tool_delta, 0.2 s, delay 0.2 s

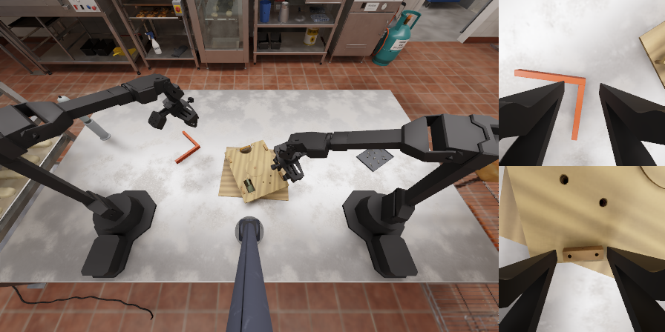R 135 599 309, 1 100 0, -39 0 92, 43. L -236 504 491, 11 98 14, 76 1 -64, 30. Head 0 60. Camera 1412, 0 87 50, 100 0 0

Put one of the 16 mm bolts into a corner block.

R490508461499501513500
